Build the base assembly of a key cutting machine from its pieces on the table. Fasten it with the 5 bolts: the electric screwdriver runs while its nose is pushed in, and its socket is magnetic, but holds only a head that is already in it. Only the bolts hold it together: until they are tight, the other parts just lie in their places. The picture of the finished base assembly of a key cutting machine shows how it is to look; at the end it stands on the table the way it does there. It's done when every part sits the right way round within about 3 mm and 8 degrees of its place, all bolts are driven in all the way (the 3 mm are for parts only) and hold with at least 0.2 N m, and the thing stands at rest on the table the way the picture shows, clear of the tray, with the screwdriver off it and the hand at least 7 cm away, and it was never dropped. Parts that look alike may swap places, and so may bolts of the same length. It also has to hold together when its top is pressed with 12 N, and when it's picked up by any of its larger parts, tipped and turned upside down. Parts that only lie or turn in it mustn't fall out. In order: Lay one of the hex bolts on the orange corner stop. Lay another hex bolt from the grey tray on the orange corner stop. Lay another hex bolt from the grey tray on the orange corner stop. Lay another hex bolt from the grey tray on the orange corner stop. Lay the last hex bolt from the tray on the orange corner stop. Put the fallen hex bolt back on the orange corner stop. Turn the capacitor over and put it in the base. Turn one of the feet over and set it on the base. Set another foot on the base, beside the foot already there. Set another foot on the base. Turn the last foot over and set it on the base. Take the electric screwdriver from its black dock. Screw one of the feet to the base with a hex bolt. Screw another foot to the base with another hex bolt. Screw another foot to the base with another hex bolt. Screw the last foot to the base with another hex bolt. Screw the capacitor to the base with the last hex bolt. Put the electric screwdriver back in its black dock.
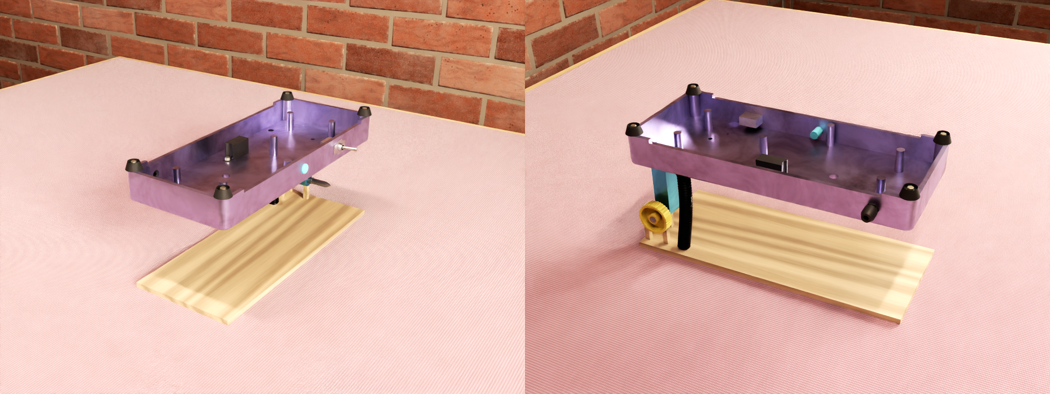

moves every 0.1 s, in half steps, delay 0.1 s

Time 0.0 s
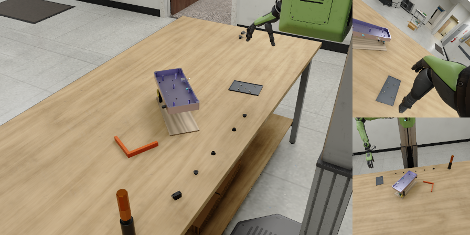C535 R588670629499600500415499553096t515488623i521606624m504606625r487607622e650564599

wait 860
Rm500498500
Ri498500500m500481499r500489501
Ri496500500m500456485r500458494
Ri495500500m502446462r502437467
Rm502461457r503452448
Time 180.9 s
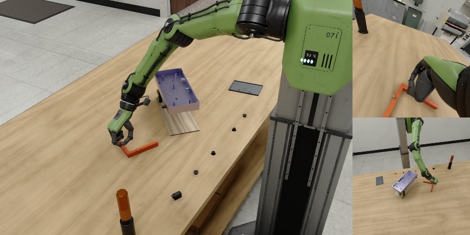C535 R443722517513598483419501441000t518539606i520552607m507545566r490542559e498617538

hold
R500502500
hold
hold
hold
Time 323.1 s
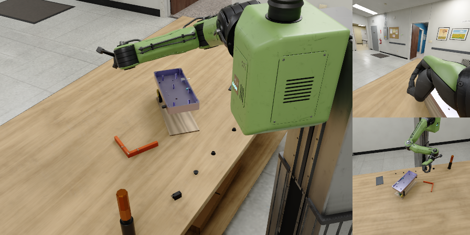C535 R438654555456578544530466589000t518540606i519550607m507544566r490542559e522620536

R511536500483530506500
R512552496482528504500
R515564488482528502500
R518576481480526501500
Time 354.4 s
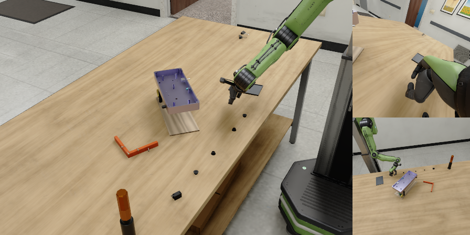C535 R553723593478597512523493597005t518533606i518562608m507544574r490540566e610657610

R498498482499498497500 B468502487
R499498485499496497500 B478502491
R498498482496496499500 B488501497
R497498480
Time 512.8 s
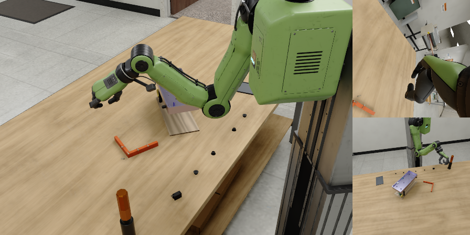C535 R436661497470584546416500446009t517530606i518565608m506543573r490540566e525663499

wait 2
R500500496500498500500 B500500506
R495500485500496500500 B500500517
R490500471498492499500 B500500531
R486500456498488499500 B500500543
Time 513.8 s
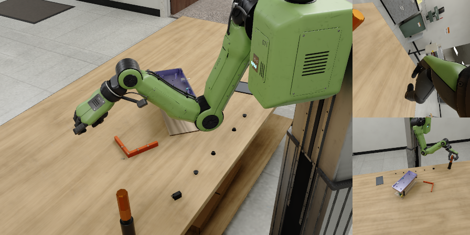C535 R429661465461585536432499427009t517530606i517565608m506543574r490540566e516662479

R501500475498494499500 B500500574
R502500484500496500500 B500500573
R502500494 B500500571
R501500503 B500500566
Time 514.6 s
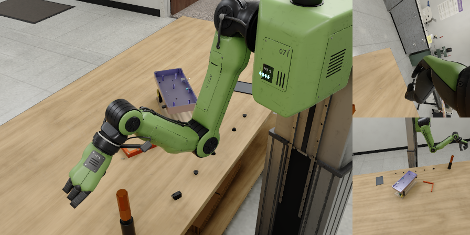C535 R437661398449585514472499404009t517530606i517565608m506543574r490540566e510662451

R485498546501512503500 B500500512
R484498548502514501500
R487500540502512501500
R492500527502508501500
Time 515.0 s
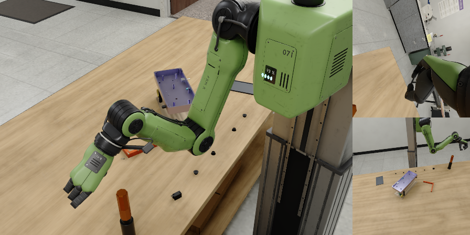C535 R436661400449584517468500405009t517530606i517565608m506543574r490540566e507663455

R494500515
hold
R500500500
hold
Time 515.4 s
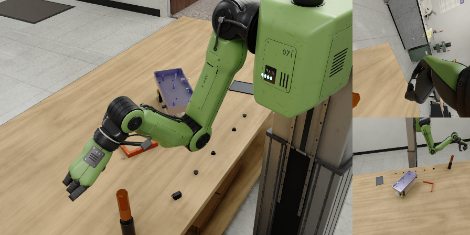C535 R435661405449584519465500406009t517530606i517565608m506543574r490540566e505663459

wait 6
R501502503501502498500
R500508511500506494500
R499512519499514491500
R499514525499520487500
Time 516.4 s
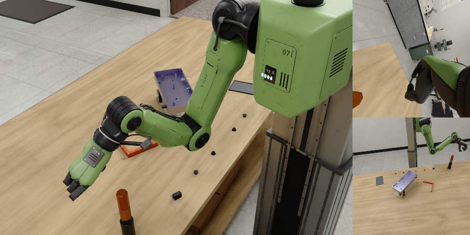C535 R435662406453585521461502408009t517530606i517565608m506543574r490540566e505663459

R497516531499524485500
R492518533497528484500
R491518535497530484500
R492516538499530485500
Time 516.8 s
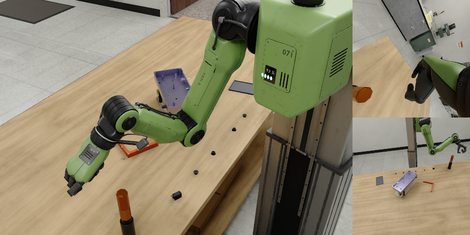C535 R435667413468591527445505417009t517530606i517565608m506543574r490540566e502662463

R494514538499532485500
R494510538499532487500
R494510538498532489500
R494512540500534489500
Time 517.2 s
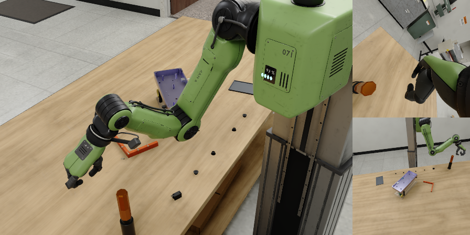C535 R434669422485593532427512432009t517530606i517565608m506543574r490540566e498660467

R495514541500534489500
R494514538499534491500
R494516538501534492500
R494516538500534494500
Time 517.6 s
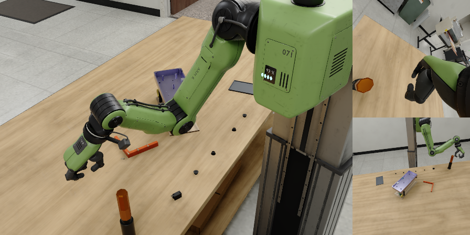C535 R434673430501594534413517453009t517530606i517565608m506543574r490540566e495658472

R494518540500534494500
R494524540502534494500
R494528540502534494500
R493530542501534496500
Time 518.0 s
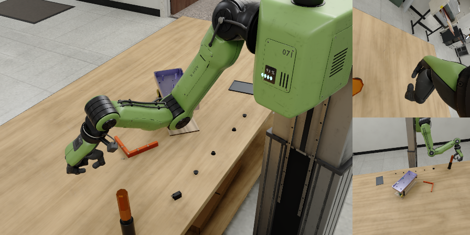C535 R433677438514594532405522478009t517530606i517565608m506543574r490540566e493657477

R493530542503534497500
R494534545503534497500
R495538547503534499500
R496540550504534500500
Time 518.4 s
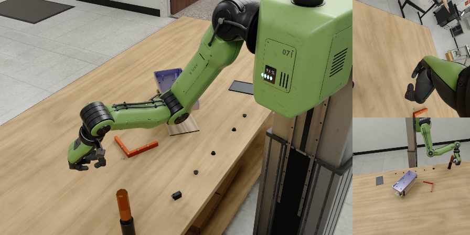C535 R432685448525593529403524504009t517530606i517565608m506543574r490540566e492656482

R498542551504534500500
R499546553506534500500
R502552558506534500500
R502552563507534503500
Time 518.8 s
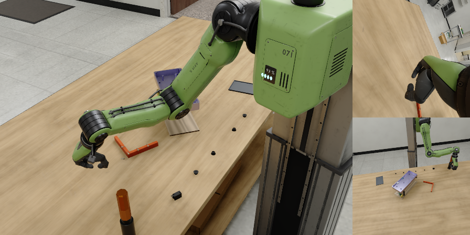C535 R432693457531592525407524527009t517530606i517565608m506543574r490540566e493655487

R503552567509534503500
R506552569509534503500
R512554571509532503500
R513552575511532506500
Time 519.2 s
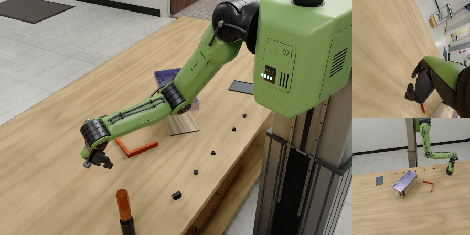C535 R434707473536591522418520554009t517530606i517565608m506543574r490540566e494654493

R517550581512532507500
R521546582512532507500
R521540582514530509500
R519536580514528509500
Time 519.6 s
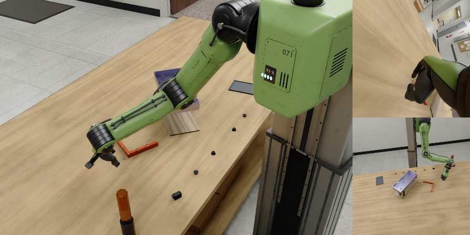C535 R437717488537590521431512572009t517530606i517565608m506543574r490540566e497654498

R520530573512524509500
R519524565512520507500
R516518555511518506500
R515514546509514505500
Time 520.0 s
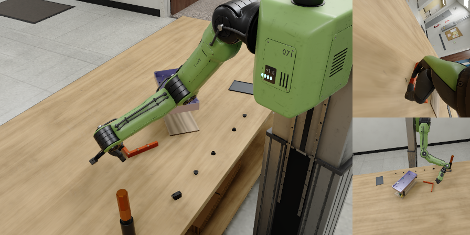C535 R441725505536591523448500585009t517530606i517565608m506543574r490540566e498652503

R510510536507508505500
R504504517503504503500
hold
R500498500
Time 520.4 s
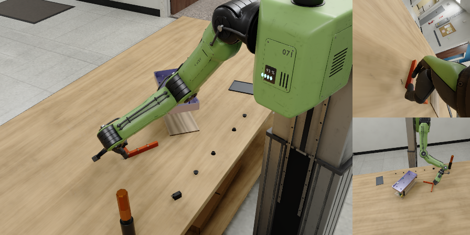C535 R443727511535591524453495588009t517530606i517565608m506543574r490540566e499652505

hold
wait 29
R500504500
R498508499498500499500
R497510497
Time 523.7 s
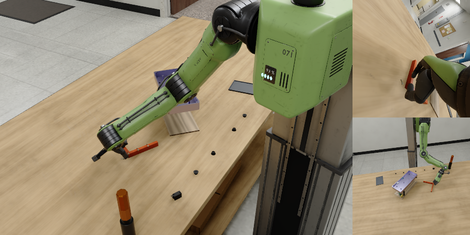C535 R443727511535591524453495588009t517530606i517565608m506543574r490540566e499652505

R497512497498500499500
R497512497498500499500
R496510499498500499500
R498510499
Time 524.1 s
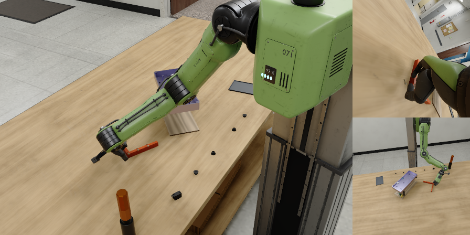C535 R442729511535591522453497588009t517530606i517565608m506543574r490540566e498652503

R498510499497500501500
R498510499
R496510499498502499500
R497510497
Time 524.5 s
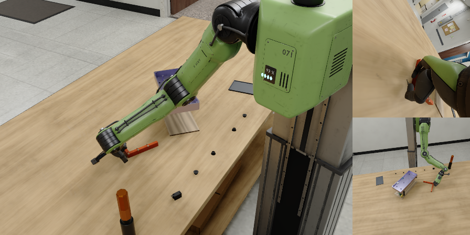C535 R441731511535591520453498588009t517530606i517565608m506543574r490540566e498653502

R497508497498500499500
R498506499
R500504500
R500504500
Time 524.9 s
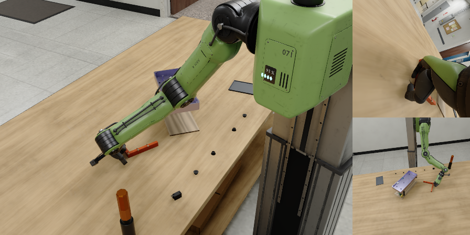C535 R441733510536591519454500589009t517530606i517565608m506543574r490540566e497653500

R500504500500500500500
R498502499
R499504497
R500504500500500500500
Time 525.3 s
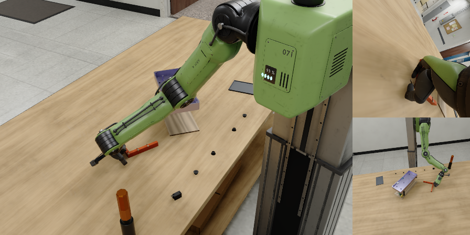C535 R441734510536591519454500589009t517530606i518565608m506543574r490540566e496653499

R500500500
hold
hold
Ri500500501
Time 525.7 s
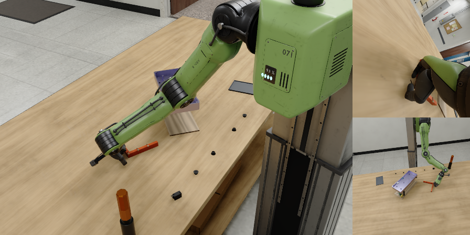C535 R441734510536591519454500589009t517530606i518565608m506543574r490540566e496653499

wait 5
R501502498t500504500i500496500
Rt500505500i501495500
Ri501495500
Ri501495500
Rt500501500i500495500
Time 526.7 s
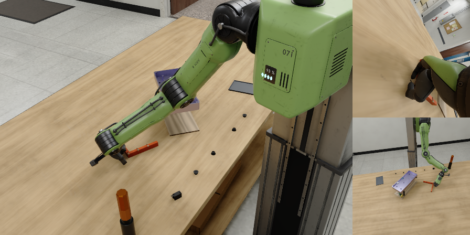C535 R441734510536591518454500589003t518534606i518560608m506543574r490540566e496653499

Rt500501500i500496500
Rt500502500i500496500
Rt500503500i500496500
Rt500503500i500496500
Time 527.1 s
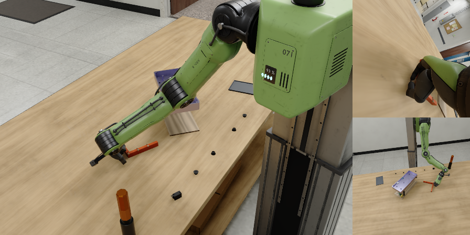C535 R441734510536591518454500589000t517536606i519555607m506543574r490540566e496653499

Rt500503500
Rt500504500
Rt500504500
R500502500t500502500i500500501
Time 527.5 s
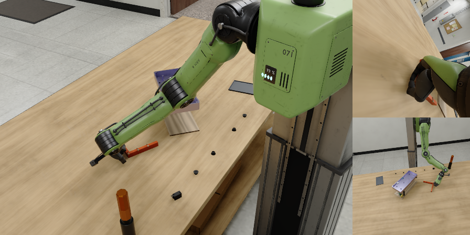C535 R441734510536591518454500589000t517539606i519553607m507543574r490540566e496653499

Rt500501498i500498499m500500499r500500499
Rt501501498m500500497r500500497
Rt501502499i501497499
Rm500500497r500500497
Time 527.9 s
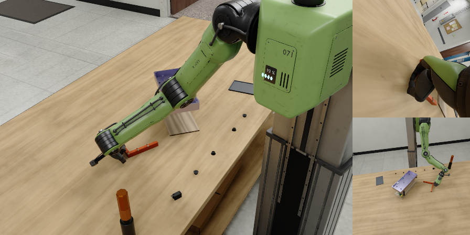C535 R441734510536591518454500589000t517539606i519552607m507543573r490540565e496653499

Ri500498500m500500497r500500497
Rr500501498
hold
Rm500501499
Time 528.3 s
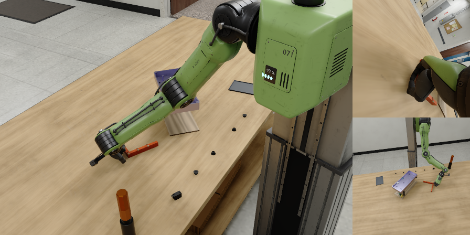C535 R440734510536591518454500589000t517539607i519552607m507543569r490541561e496653499

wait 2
Rr500500499
hold
R501502498
R495500492498502499500
R487500482498506499500
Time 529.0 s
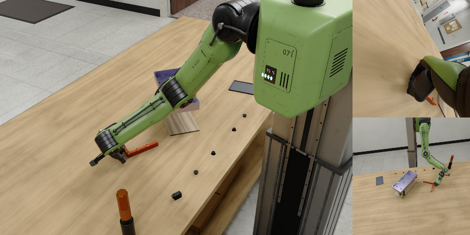C535 R440734510536591518454501589000t517539607i519552608m507544568r490541560e496653499

R485500477496506500500
R485500477496506500500
R484500479496506500500i500498499
R485500482496506500500
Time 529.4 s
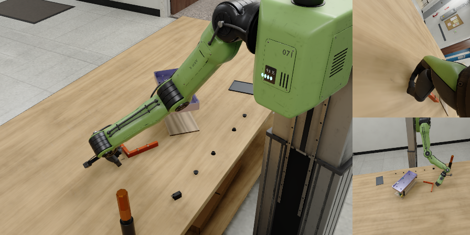C535 R437734505537592514458503591000t518540607i519552608m507544568r490541560e493653495

R488502485
R490502488498504499500
hold
hold
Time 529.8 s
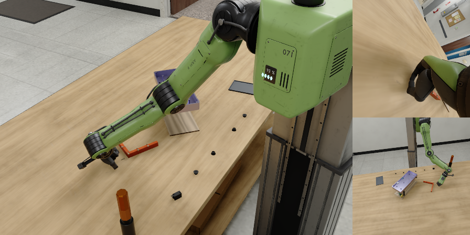C535 R434734502537592511461505592000t518540607i519552607m507544568r490541560e489652491

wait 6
Rt500501499i500499500m500500501r500500501
Rt500498499i500503500m500499503r500499503
Rt500495500i499507500m499499505r500499505
R500500500t500495501i499508501m499500505r500499505
R500500500t500496500i499508501m500500502r500500503
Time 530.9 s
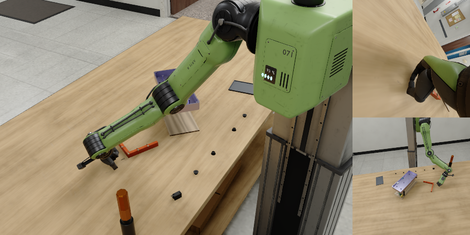C535 R434734502537592511461505592000t518538606i519554607m506543571r490540563e489652490

R500500500500500500500t500498500i499506501m500500501
Ri499504501m500500501
hold
hold
